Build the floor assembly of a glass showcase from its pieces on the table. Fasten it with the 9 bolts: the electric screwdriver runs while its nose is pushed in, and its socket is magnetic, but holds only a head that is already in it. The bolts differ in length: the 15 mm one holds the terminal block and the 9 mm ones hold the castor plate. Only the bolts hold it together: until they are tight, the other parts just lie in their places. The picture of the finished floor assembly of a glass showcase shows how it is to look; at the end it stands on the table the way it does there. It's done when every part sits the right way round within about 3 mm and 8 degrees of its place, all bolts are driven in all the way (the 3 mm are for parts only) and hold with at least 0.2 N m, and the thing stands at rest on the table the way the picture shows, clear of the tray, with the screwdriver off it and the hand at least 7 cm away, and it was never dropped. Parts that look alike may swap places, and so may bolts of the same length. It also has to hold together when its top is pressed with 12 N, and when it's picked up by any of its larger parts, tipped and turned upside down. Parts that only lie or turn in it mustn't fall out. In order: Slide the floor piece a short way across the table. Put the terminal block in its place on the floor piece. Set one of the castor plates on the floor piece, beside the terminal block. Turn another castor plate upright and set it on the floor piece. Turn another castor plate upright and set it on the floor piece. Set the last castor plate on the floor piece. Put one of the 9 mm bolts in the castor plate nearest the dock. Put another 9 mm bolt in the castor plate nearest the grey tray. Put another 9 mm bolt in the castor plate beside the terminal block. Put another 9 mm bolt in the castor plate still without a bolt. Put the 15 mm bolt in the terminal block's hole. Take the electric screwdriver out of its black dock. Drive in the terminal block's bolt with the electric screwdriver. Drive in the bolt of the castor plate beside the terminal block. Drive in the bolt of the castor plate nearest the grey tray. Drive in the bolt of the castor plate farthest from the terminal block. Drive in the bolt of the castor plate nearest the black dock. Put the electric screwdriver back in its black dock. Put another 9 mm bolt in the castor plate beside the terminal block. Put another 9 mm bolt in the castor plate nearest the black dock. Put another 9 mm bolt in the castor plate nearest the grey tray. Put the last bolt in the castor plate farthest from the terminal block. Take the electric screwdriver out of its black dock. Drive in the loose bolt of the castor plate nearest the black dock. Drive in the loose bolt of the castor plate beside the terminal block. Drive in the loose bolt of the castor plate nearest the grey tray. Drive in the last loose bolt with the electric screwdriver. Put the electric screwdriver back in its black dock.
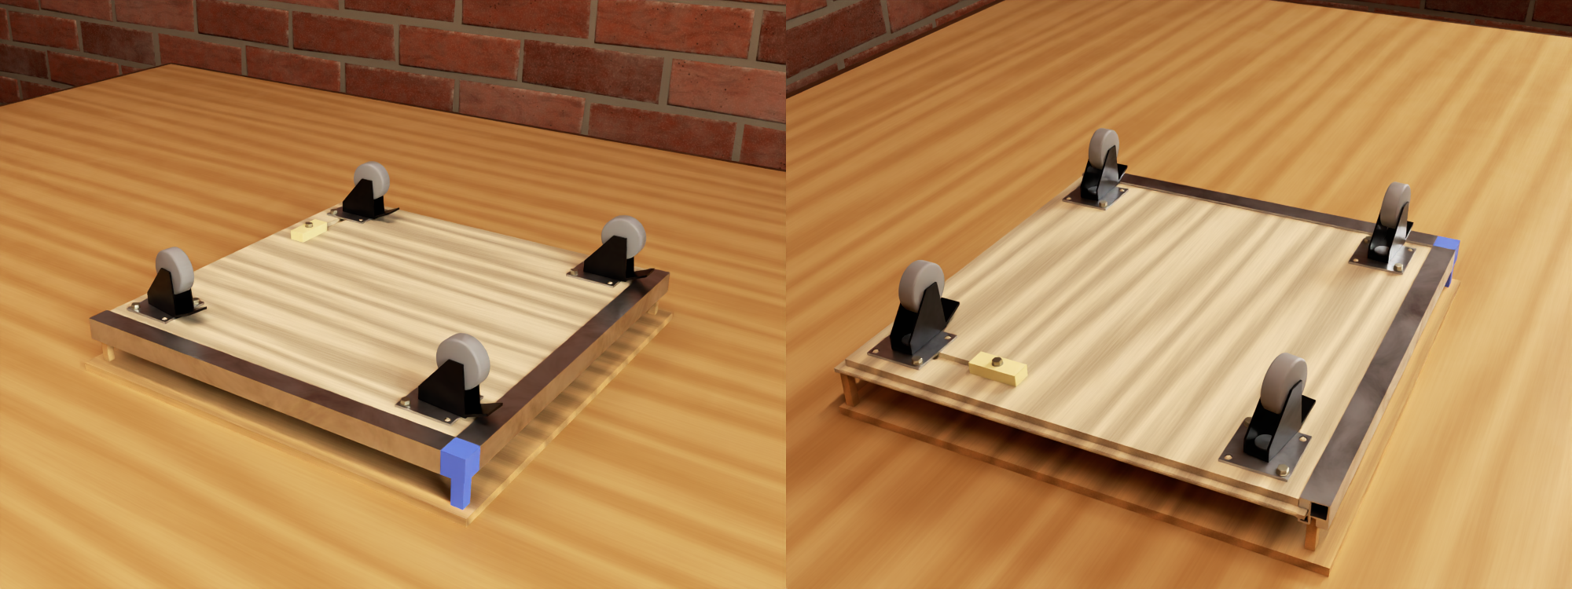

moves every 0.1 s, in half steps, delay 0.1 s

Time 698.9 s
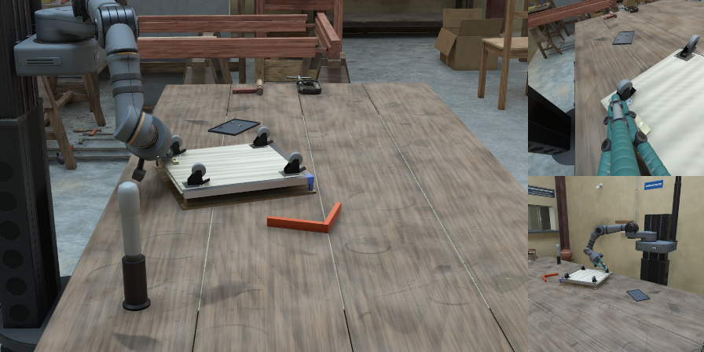C520 R436656721510545589588455513009e417575687

R500502500
hold
R500502500
hold
hold
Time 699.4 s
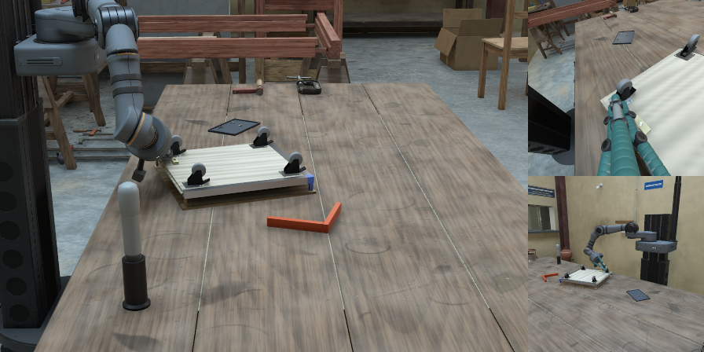C520 R436656721509545589588455513009e417575687

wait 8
R500500500500500500504
hold
R499500502
R496500502
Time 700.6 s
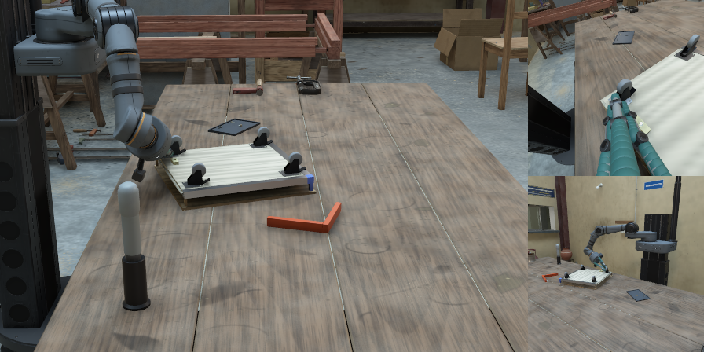C520 R436656721510545589588455513013e417575687

R494500501
R493502499
R497500497
R498500496
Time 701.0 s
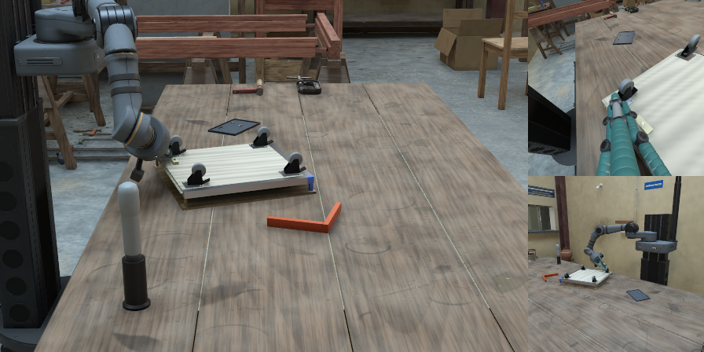C520 R435656721510545589588455513014e417575687

R497496495
R498492493
R499488492
R499484492
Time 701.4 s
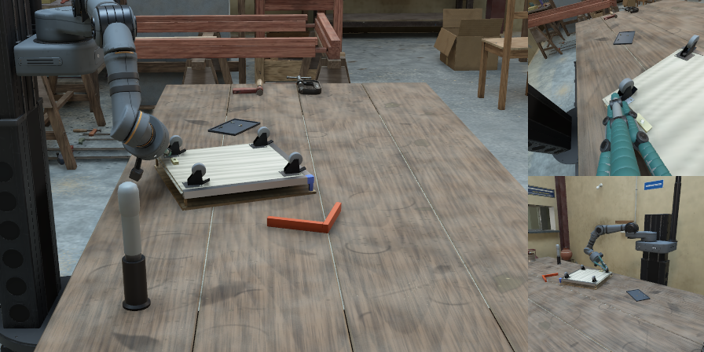C520 R435655719510545589588455513013e416574686

R501476493499500502500
R501462496494500501500
R504452498486500501500
R506446499475500503500
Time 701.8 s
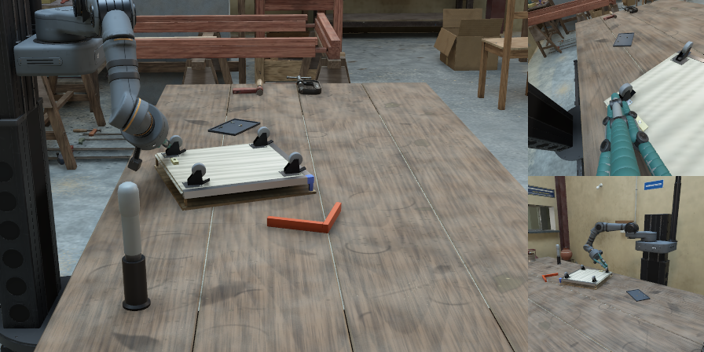C520 R435650718510547588588455514014e416568687

R506444502466498503500
R502448504465498505500
R500456503468498505500
R500464500472498503500
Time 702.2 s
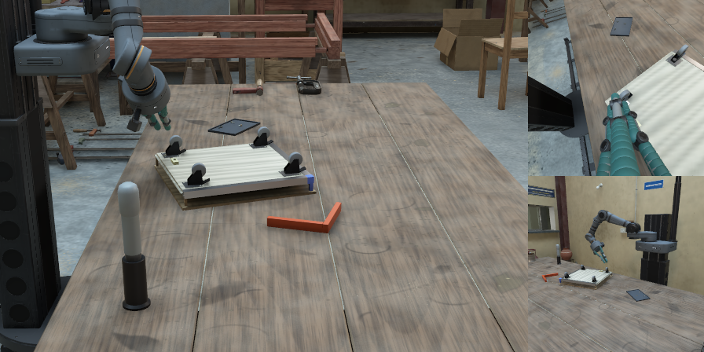C520 R436637718508569572590463525014e418543699

R500478500479498504500
R502490501
R503498500
hold
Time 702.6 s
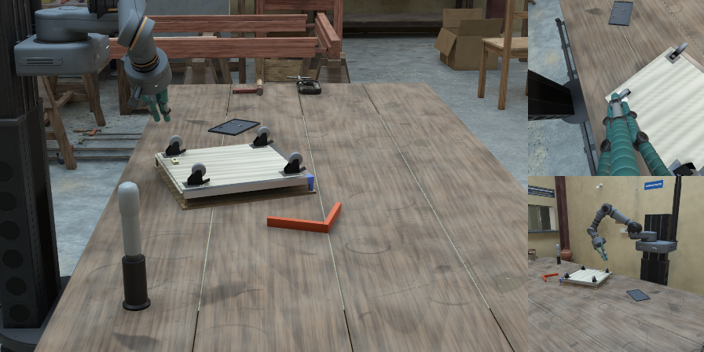C520 R436633719507578562590468530013e418531709

hold
hold
hold
hold
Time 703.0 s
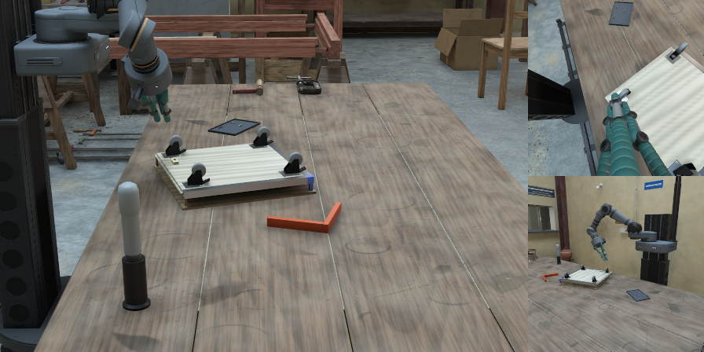C520 R436633718506577563590468530014e419531709

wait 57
R500500503500498497504
R502500507497494495500
R507500516496486489500
R513502529493478484500
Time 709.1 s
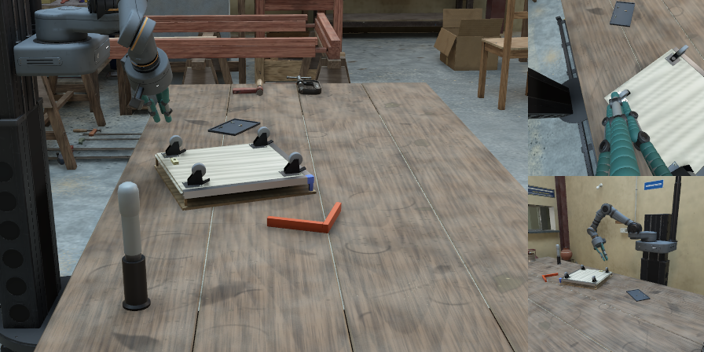C520 R436633719507578562589467532017e419531710

R518502538491468477500
R522502549490460471500
R523504557487452469500
R526506560485448467503
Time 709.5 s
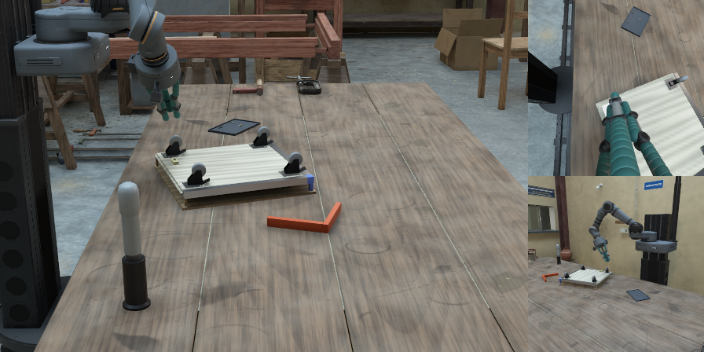C520 R440634729506581558568454557018e422527717

R528506561484446466503
R528506561485446467496
R526504560487444469500
R524504559487444469500
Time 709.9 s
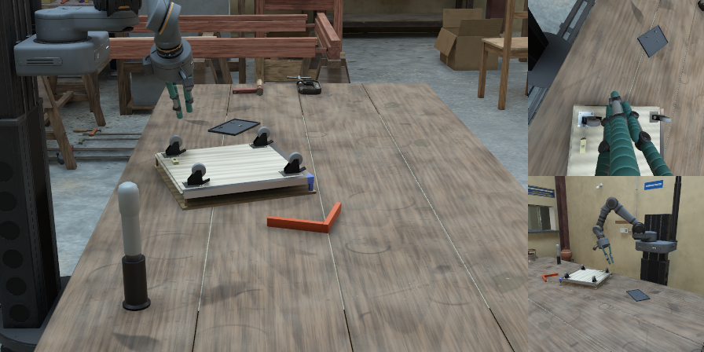C520 R446635743505586550525450583018e427521731

R526504560486444470500
R526506560486442473500
R526506560487442474500
R528506561487442474500
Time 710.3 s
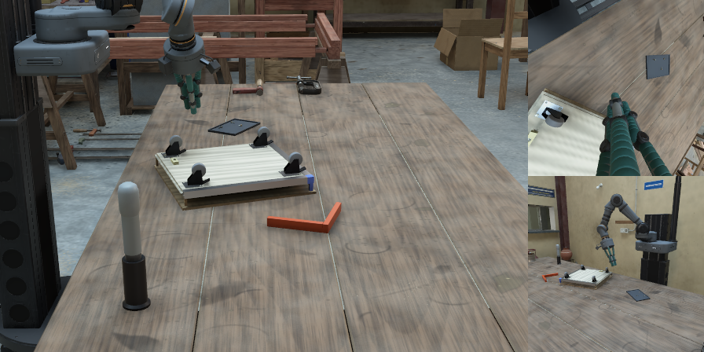C520 R452636756504590542476460588015e431518745

R526504560486440476500
R525502561486440476500
R525504561488440477500
R526504560488440480500
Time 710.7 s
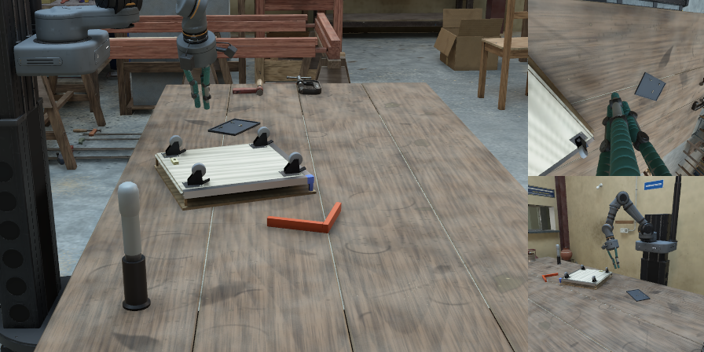C520 R458637770504594535432477570015e434516760

R526504560487440481500
R528506561488438483500
R528506564488438483500
R526506563487438484500
